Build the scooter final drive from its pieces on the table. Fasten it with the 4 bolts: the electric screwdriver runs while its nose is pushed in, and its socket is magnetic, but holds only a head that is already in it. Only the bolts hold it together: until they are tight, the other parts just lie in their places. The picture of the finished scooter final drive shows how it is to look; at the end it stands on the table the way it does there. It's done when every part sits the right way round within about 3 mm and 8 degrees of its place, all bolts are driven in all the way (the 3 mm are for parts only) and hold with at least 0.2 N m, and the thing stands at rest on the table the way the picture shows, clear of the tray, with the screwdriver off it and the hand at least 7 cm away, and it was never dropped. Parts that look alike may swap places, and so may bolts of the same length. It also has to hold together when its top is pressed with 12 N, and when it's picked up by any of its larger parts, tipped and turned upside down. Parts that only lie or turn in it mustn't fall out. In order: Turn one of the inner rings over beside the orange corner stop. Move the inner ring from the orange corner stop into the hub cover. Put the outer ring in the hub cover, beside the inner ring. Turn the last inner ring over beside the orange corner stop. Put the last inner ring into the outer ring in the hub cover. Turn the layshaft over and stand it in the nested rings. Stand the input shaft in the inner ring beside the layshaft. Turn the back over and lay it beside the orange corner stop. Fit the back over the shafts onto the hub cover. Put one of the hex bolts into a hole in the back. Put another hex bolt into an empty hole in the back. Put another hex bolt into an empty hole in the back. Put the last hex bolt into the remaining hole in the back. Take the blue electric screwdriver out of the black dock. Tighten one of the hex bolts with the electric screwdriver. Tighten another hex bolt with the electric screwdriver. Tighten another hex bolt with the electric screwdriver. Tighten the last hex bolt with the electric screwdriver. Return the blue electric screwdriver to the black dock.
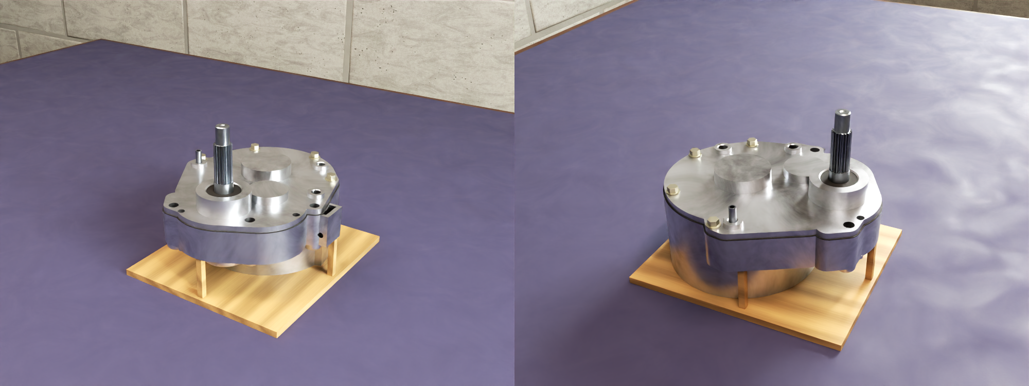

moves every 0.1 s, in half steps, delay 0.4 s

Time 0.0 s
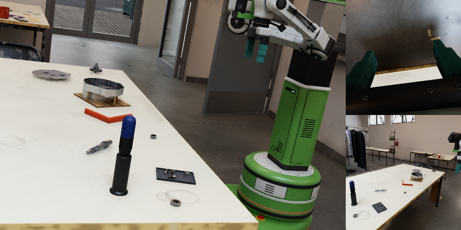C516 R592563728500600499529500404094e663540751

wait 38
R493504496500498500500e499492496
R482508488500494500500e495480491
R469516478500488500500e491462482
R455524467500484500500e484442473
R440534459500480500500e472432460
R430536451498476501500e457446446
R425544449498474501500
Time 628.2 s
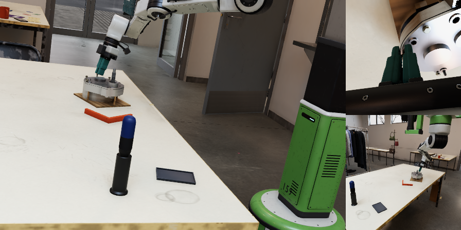C516 R436613776478596481565500424008e492524720

R500500500
hold
R500502500
R500504500
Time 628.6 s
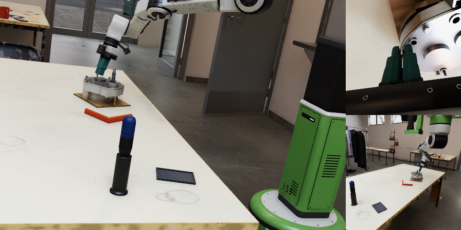C516 R436613776478596481565500424008e492524720

hold
R500502500
hold
hold
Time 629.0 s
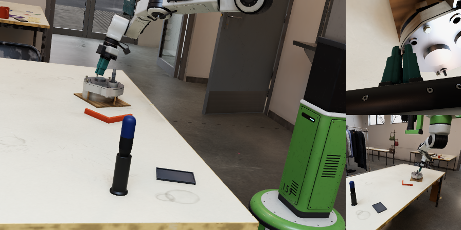C516 R436614776478596482565500424008e492524720

R500500500
hold
hold
hold
hold
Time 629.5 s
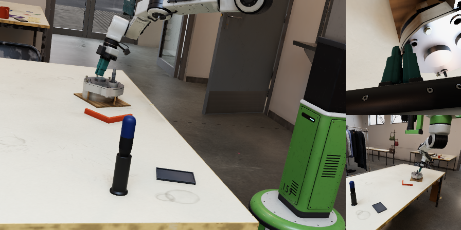C516 R436615776478596482565500424008e493525720

R500500500500500500514
R500500500500500500506
hold
R500498500
R500496500
R500494500
R502486499
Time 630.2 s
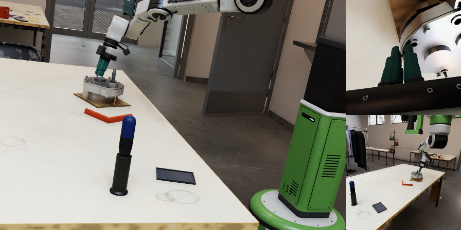C516 R436615776478596481565500424014e493525721

R502476499
R502470499500500500526
R505468503
R505470503
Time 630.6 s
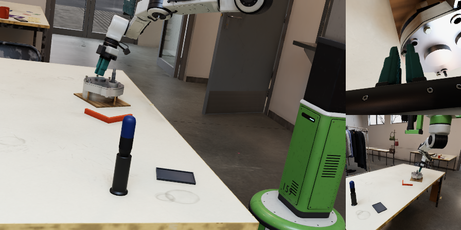C516 R436614776478596482565500424014e493525720

R503472503
R502482501
hold
hold
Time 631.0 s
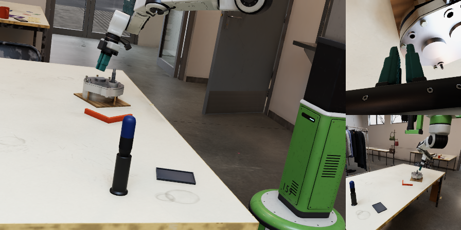C516 R437607777478596482564500424014e489519718

R500498500
hold
hold
hold
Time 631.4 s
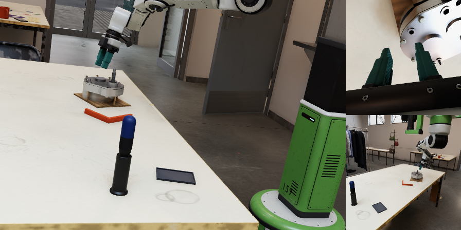C516 R437605777478596482565500424040e489518717

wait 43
R500496500
R500488500
R500474500
R502458499
R502442499
R500426500
R500424500
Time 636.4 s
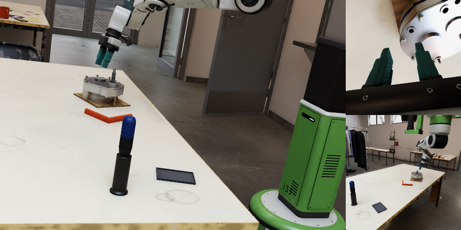C516 R437602777478596482564500424040e488516716

R502430499
R502446499
R502462501
R502480499
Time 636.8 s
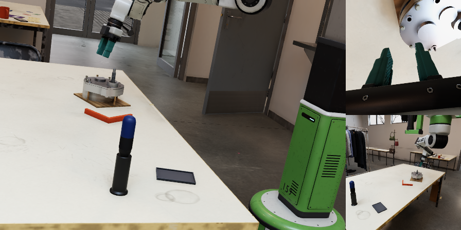C516 R437588777478596482564500424040e486506713

R500490500
hold
hold
hold
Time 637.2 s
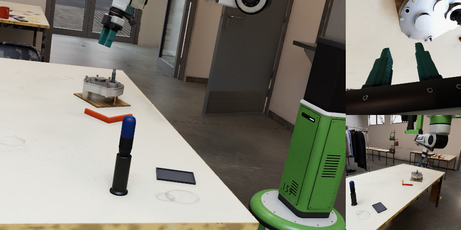C516 R438580777478596482564500424040e485502712

hold
B499501500
B498506500
B496513500
B493519500
B491525500
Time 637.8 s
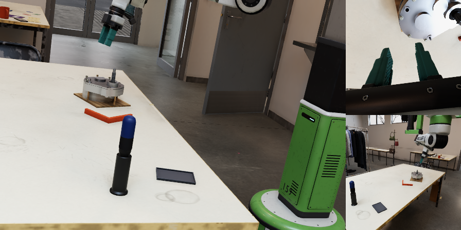C516 R438580777478596482565500424040e485501712

B489531499
B487537499
B486542500
B484546500
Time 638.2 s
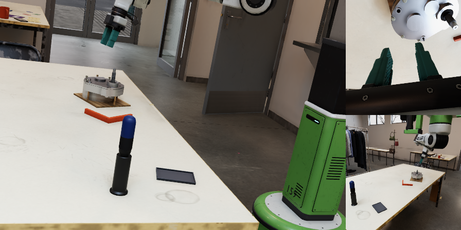C516 R443580770478596481565500424040e490501705

B482550500
B481553500
B481555499
B481556499
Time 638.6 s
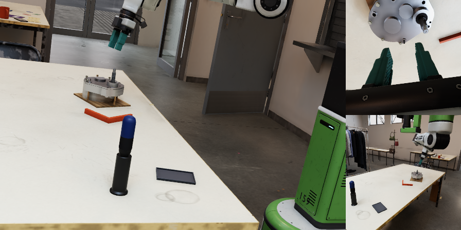C516 R452580757478596482565500424040e498501694

B480557500
B480557500
B480555500
B481553500
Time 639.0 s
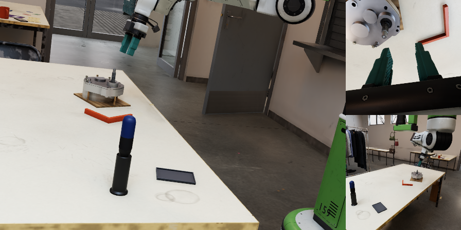C516 R469580735478596482564500423040e516501670

B482551499
B483548499
B485543500
B487538500
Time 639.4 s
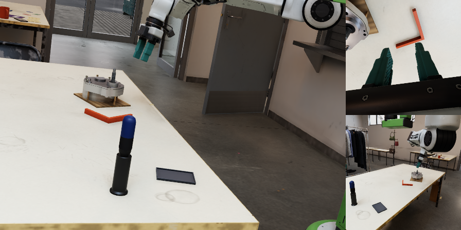C516 R484580714478596482564500423040e531501649

B488533500
B490528500
B493521500
B495514500
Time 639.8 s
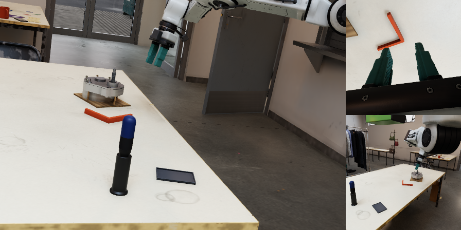C516 R495580698478596482564500423040e543501633

B497508500
hold
hold
hold
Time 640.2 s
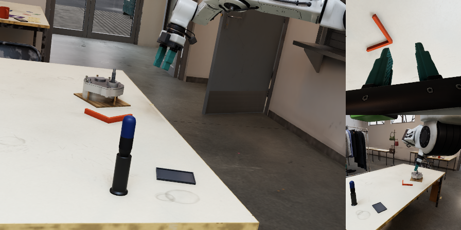C516 R501580690478596482564500423040e549501625

hold
hold
hold
hold
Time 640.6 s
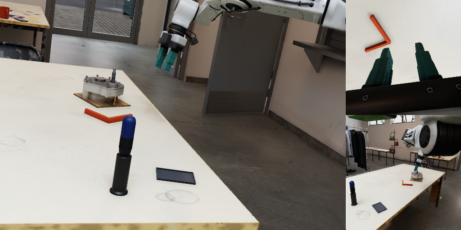C516 R502580689478596482564500423040e549501624

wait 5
R501498496500498500530
R501496487500496500500
R497490474502492499500
R495484454501484498500
R493480433503478497500
R490480415503474497500
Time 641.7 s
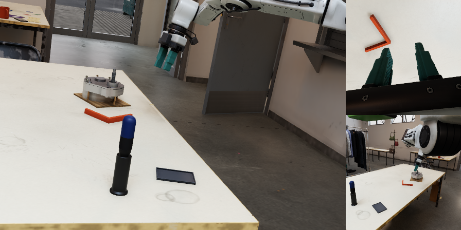C516 R502580689478596482565500424040e549501624

R489482401503470497500
R487484398503466495500
R487488396505466495500
R487492396505466496500
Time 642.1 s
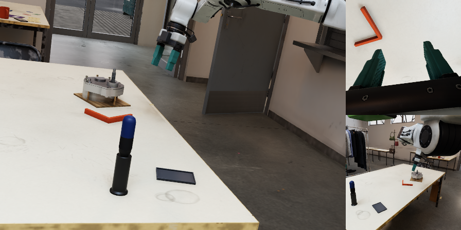C516 R501577678482596481574501432070e544496611

R487494396506466498500
R489496397505466496500
R489496397505466496500
R487496398504466499500
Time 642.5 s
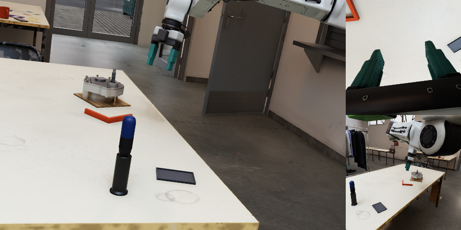C516 R499574659488597480586500449070e541492597

R485498398504468499500
R485500396506468498500
R484500394506466498500
R485498396506466498500
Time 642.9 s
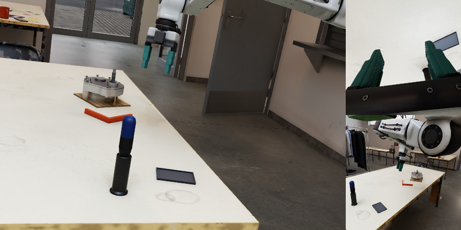C516 R496573635495598482597501475070e542488573

R484498399504466501500
R485500398504466501500
R489502397504466501500
R487500398506466500500
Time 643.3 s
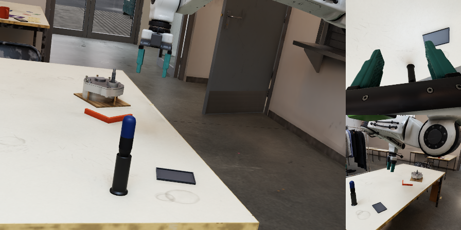C516 R493573616499599485600501495070e544488561

R486498400504468501500
R486500400505468503500
R485504398505466503500
R487506398505466503500
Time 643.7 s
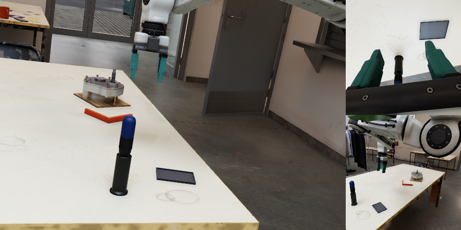C516 R490573595502599489598500520070e550487546

R486508400505466503500
R485512398505468503500
R485516402503468503500
R487516416503472503500
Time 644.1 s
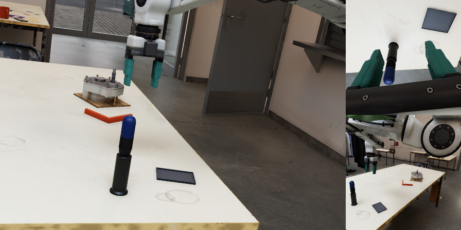C516 R487574573503600494590500543070e556488535

R489514432503478503500
R493512452502484501500
R498508470501490502500
hold
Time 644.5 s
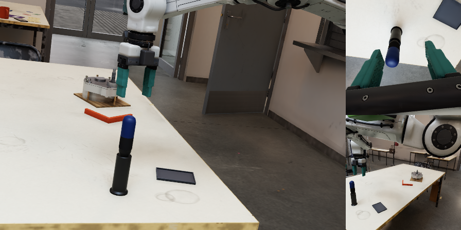C516 R484577550501600498576500565070e561492526

R501500496
hold
hold
hold
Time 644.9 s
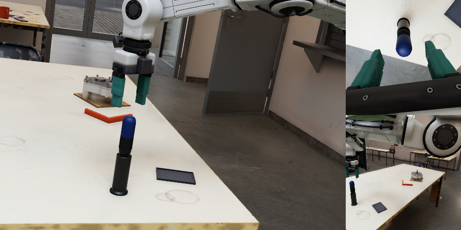C516 R482579542500600500569500573070e562494525

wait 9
R502502499500500500484
R503508497
R507516496
R509528495
R509540495
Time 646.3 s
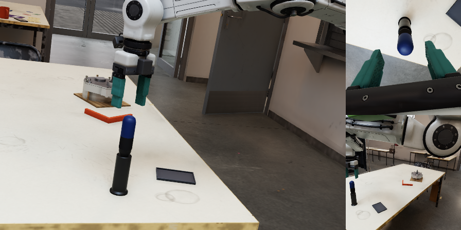C516 R482579541500600499569500573070e563494524

R507552496
R505558496
R502558499
R500550500
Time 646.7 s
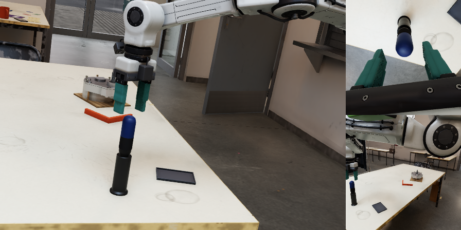C516 R484583540500600499569500573057e563495523

R501540502
R501530502
R500518500
hold
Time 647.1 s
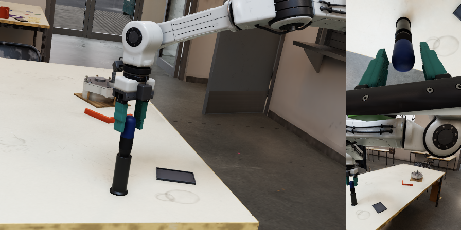C516 R484595540500600499569500573054e562502524

R500502500
R500500500500500500460
R500500500500500500460
R501498502500500500460
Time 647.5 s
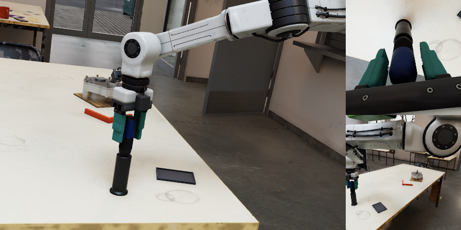C516 R484601540500600499569500573054e561507525

R501498502500500500460
R500500500500500500460
R502500499500500500466
hold
hold
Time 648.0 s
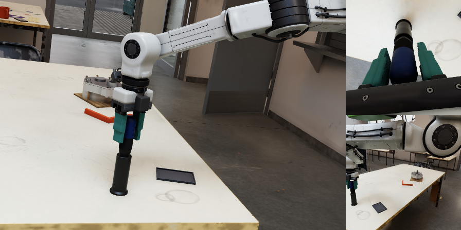C516 R484601540500600499569500573042e561507525

hold
hold
hold
hold
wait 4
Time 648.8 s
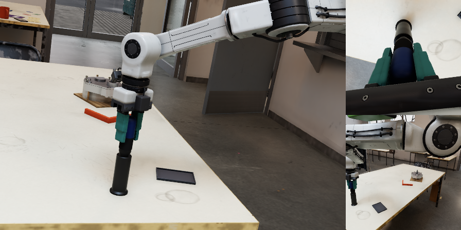C516 R484601540500600499569501573034e562507525

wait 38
R500494500
R500488500
R500472500
R498460501
R498446501
R502438501
R502432499
R501432498
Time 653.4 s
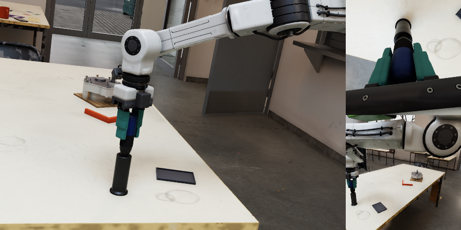C516 R484598540500600499569500573034e562506524

R499432498
R500432500
R501438502
R501444502
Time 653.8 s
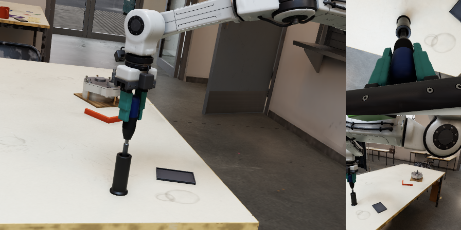C516 R485584540500600499569500573034e564496522

R501456502
R501468502
R502482499
hold
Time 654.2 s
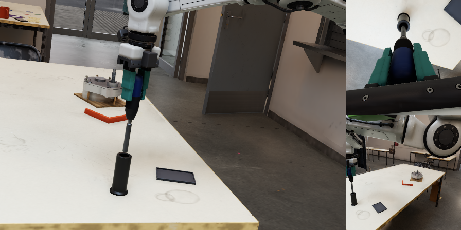C516 R485573539500600499569500573034e565490522

hold
hold
hold
R500498500
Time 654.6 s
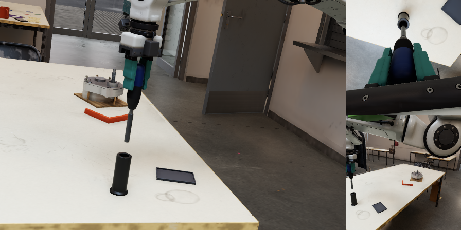C516 R485567540500600499569500573034e566486522

B501497500
B503491500
B506482501
B509474501
B511466501
B514459501
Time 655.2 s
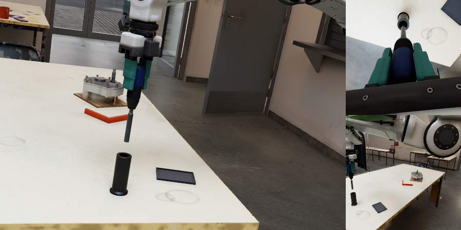C516 R484567541500600499569500573034e565486523

B516453501
B518447501
B520442502
B521438502
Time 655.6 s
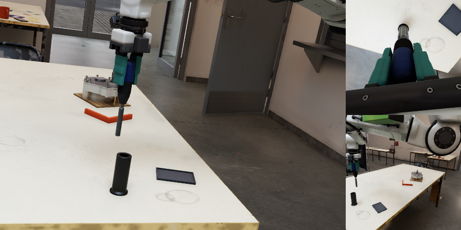C516 R477567551500600499568500573034e559486531

B522435501
B522434501
B522434502
B522435502
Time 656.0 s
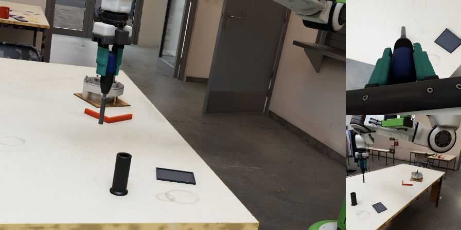C516 R460567573500600499568500573034e542486556

B522437501
B520441501
B518446502
B517451501
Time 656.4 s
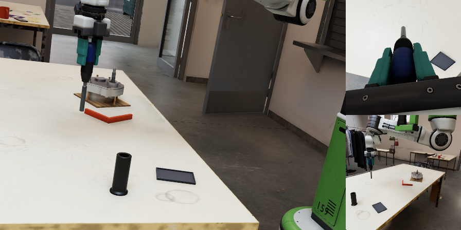C516 R443567596500600499568500574034e525486580

B515457501
B512464501
B509472501
B507480500
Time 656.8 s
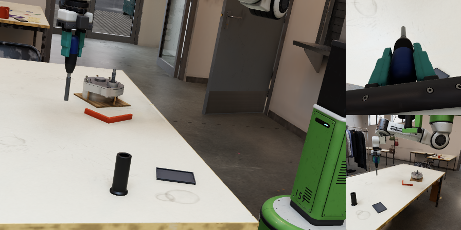C516 R428567616500600499567500574034e510486600

B504489500
hold
hold
hold
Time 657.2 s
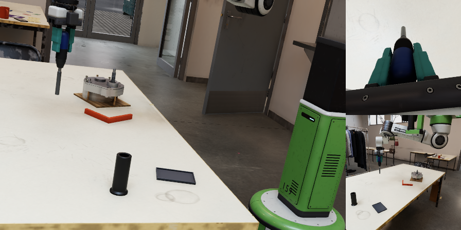C516 R421567626500600499567500574034e502486610

hold
hold
hold
hold
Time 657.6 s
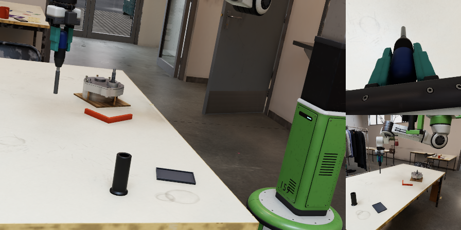C516 R420567627500600499567500574034e502486611

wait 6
R502496506
R502494516500502500500
R506488536500504500500
R511484561500506500500
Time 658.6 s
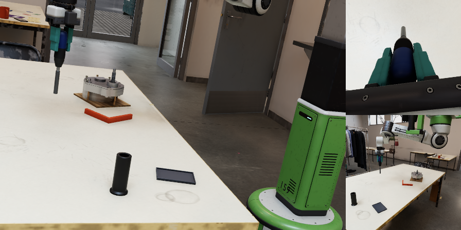C516 R420567627500600499567500574034e502486611

R515480583500510500500
R517480597500512500500
R519482605500512500500
R520486607500512500500
